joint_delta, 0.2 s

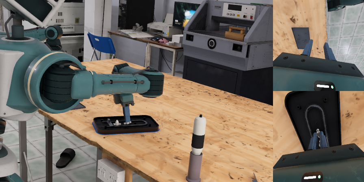R joints 86 16 -95 88 -103 86 -82, 491 -30 36, 14 -7 -99, -42 -91 0, 9. L joints 78 76 -63 129 98 -104 122, 330 303 152, 0 0 -100, -93 37 0, 38. Torso joints 282. Base. Camera -483 -1134 592, 65 71 -28, 75 -66 6

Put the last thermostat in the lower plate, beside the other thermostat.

R499504499505495497502491 L500499500500499500501500 B500500500
